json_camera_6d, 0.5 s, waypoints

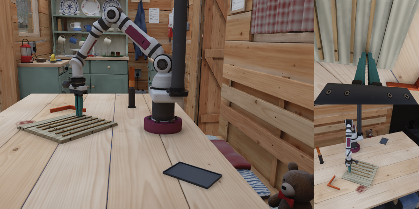R -375 43 1384, -3 97 23, -85 -14 51, 5. Camera 1149, 2 -98 -22
{"arm": {"position": [-0.375, 0.043, 1.384], "rotation": [-0.525, 0.178, -0.832, -0.850, -0.141, 0.507], "gripper": 0.005}}

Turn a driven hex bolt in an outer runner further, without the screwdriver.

{"arm": {"position": [-0.375, 0.051, 1.385], "rotation": [-0.509, 0.181, -0.842, -0.860, -0.137, 0.491], "gripper": 0.000}}
